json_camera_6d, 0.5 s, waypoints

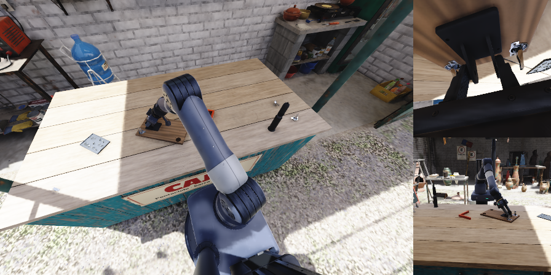R -362 -99 872, -64 31 70, -23 80 -56, 43. Base. Camera 1469, 0 -57 -82
{"arm": {"position": [-0.362, -0.099, 0.872], "rotation": [0.735, 0.516, 0.440, -0.226, 0.798, -0.558], "gripper": 0.043}, "base": [0.000, 0.000, 0.000]}

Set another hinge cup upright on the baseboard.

{"arm": {"position": [-0.362, -0.098, 0.873], "rotation": [0.740, 0.511, 0.437, -0.224, 0.800, -0.556], "gripper": 0.058}, "base": [0.000, 0.000, 0.000]}
